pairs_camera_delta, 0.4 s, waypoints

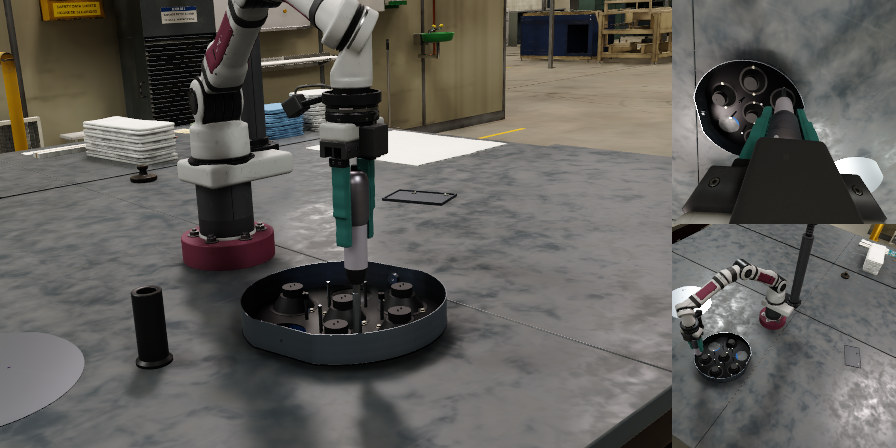R 23 10 947, 3 96 27, -60 23 -77, 35. Camera 435, -5 -96 -27

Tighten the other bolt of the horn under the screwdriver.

position x=-31 y=-33 z=+12 rotation rx=-0.1 ry=+0.2 rz=-0.5 grip=-35
